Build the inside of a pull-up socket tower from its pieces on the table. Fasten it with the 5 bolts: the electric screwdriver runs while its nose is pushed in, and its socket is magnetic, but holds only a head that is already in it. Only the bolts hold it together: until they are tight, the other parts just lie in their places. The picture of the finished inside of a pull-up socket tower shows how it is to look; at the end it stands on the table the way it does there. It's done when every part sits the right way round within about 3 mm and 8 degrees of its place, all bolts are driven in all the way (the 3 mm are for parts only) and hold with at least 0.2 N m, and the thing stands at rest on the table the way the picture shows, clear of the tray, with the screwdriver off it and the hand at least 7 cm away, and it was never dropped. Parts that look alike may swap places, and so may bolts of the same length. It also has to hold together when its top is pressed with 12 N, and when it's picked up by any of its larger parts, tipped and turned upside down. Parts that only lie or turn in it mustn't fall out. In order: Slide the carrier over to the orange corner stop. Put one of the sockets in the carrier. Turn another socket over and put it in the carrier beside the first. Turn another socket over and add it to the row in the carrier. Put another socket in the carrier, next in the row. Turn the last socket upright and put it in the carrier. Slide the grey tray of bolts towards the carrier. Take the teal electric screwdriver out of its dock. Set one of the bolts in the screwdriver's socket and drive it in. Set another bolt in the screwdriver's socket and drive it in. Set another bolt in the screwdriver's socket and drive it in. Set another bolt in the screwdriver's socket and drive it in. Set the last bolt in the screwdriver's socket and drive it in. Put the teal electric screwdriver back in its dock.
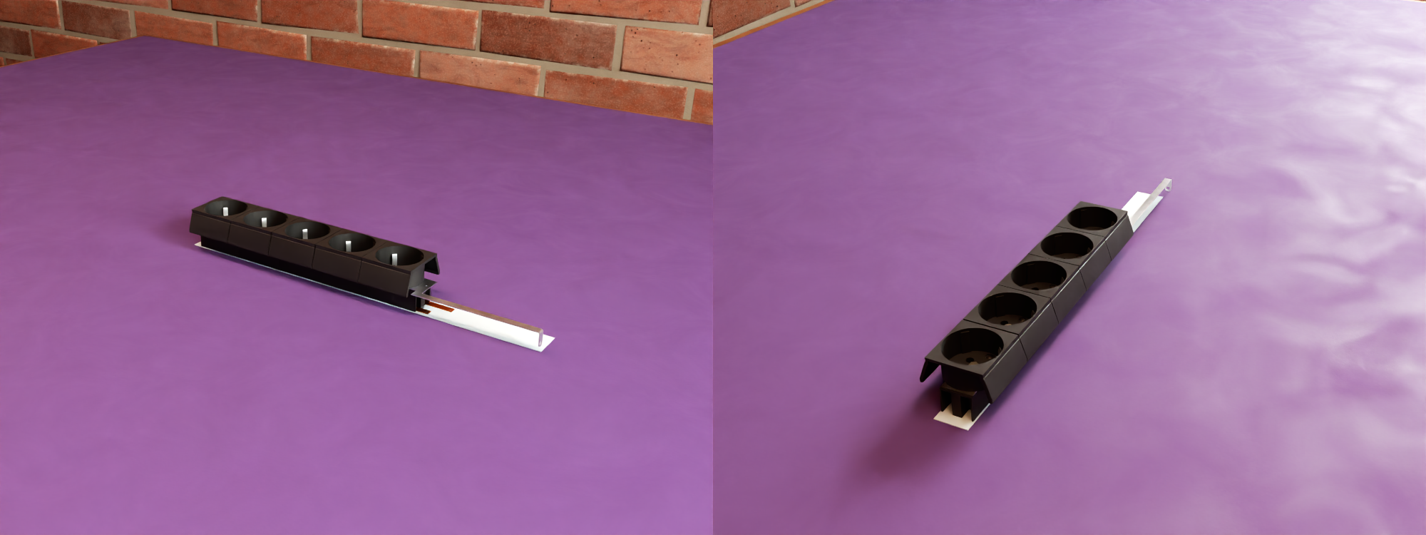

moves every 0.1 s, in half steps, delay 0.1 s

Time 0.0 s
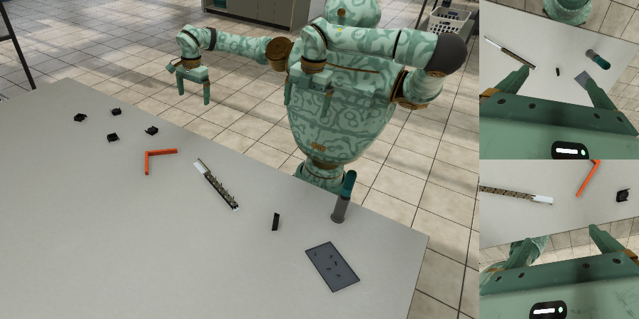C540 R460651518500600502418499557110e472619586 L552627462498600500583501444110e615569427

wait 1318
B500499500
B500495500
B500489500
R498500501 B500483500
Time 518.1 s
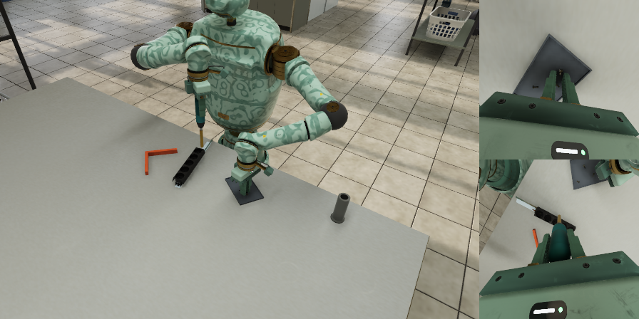C540 R470652494500600499537499407032e416619537 L510717462500600502433501426013e578639474

hold
L498502501
L498500501500500500487
hold
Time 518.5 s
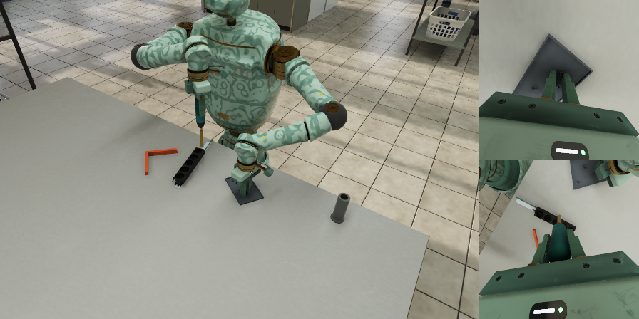C540 R470652494500600499537499407032e416619537 L510717462500600502433501426013e578639474

hold
hold
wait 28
L501492502
L501480502
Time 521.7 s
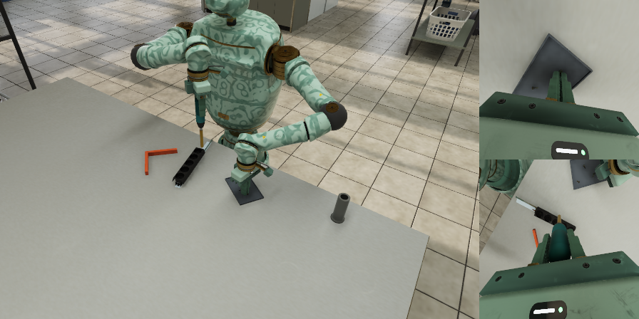C540 R470652494500600499537499407032e416619537 L510717462500600502433501426002e578639473

L497456502500492503500
L492434506503478508500
L484438515511456514500
L474460522520432520500
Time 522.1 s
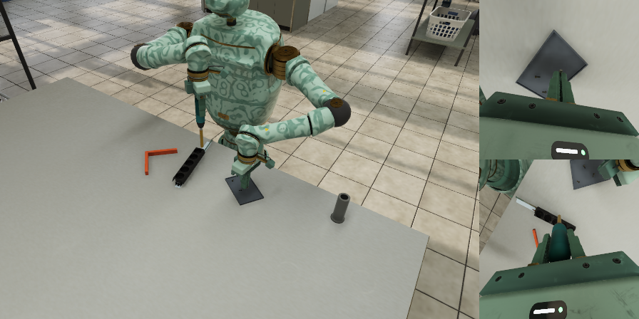C540 R470652494500600499537499407032e416619537 L509707463495600503442500419002e580636474

L467482526527420522500e518492506
L465492527533416523500
L467494526536418520500
L468496527539418518500
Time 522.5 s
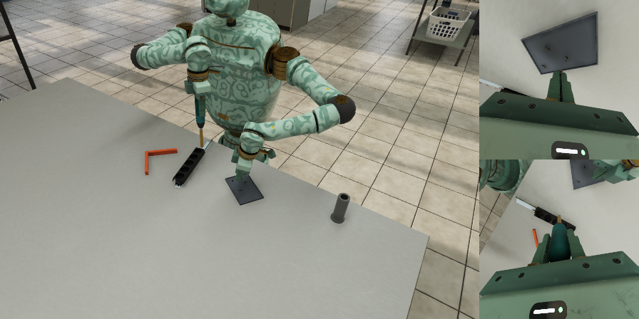C540 R470652494500600499537499407032e415620537 L503704468475596515494514401002e584634475

L470496526544420514500
L468496525550422512500
L468496525554424511500
L468496527557428509500
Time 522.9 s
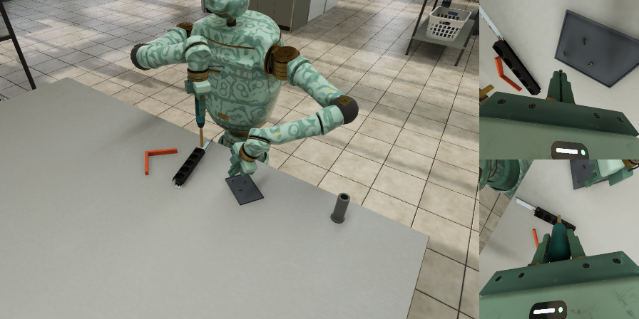C540 R470652494500600499537499407032e415619537 L497703474455586525544546423002e587635477

L470496526561430506500
L468496525564434504500
L471494525567438501500e500508503
L471492525573440499500
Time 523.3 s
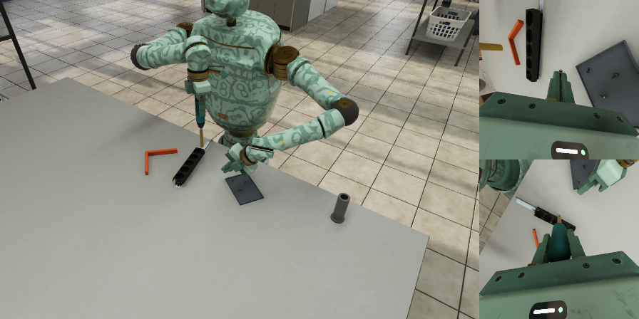C540 R470652494500600499537499407032e415620537 L490703479437570533568570479002e588638479

L473492524573446496500
L471492525576450497500
L470492523579454494500
L471492525582458495500e496548511
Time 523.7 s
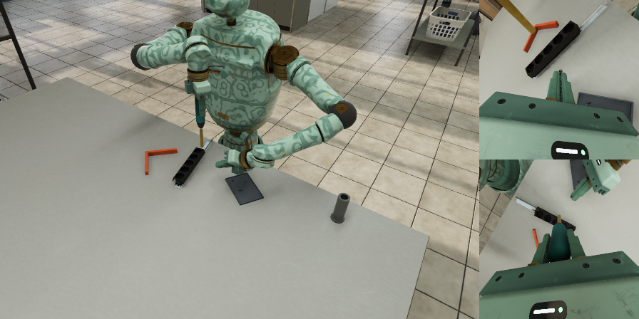C540 R470652494500600499537499407032e416619537 L484701484425552540566561544002e587641479

L471492525583464493500e498562520
L471490525582470492500e496566524
L465490527569478492500e489556519
L457490533552484495500
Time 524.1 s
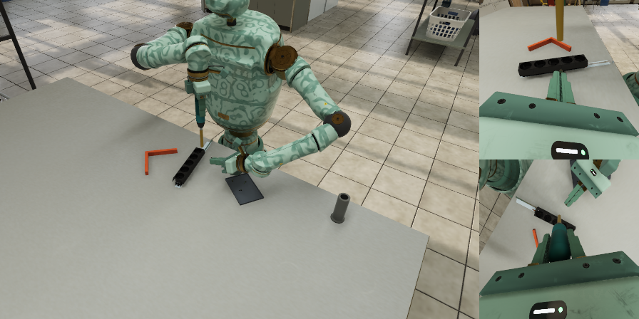C540 R470652494500600499537499407032e415619537 L478699489417531545552518584002e586652482

L458490528529492498500e481534505
L466490521
L481494512
L494496505500500500500
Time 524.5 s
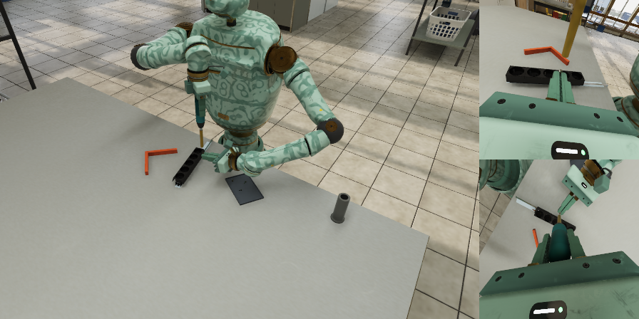C540 R470652494500600499537499407032e415620537 L470698494415524546548501588002e582660483

hold
hold
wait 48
R501498502
R501510502
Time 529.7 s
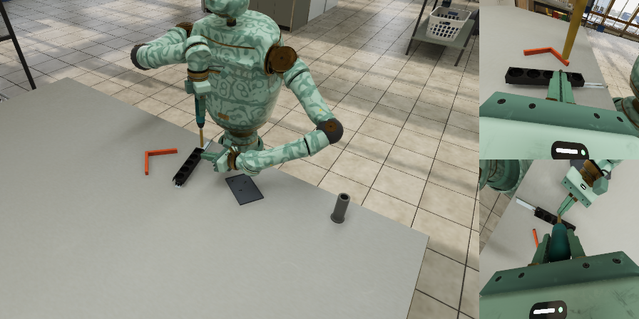C540 R470652494500600499537499407032e415619537 L469697494415524546548501588002e582660483

R501524502
R498526501
R498518501
R500510500
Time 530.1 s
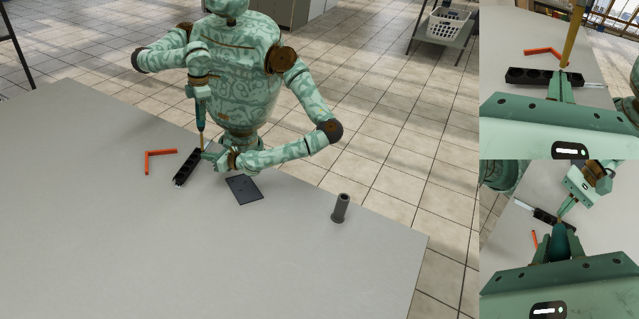C540 R470656494500600499537499407032e415623537 L469698494415524546548501588002e582660483

R501506502
R501502502
R500500500
hold
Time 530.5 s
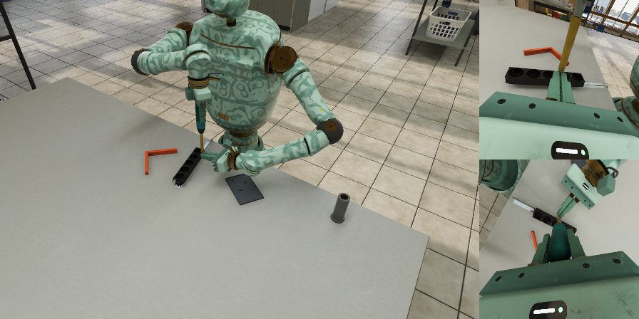C540 R470658494500600499537499407032e415625537 L469697494415524546548501588002e582660483

R501500502
hold
hold
R500498500
hold
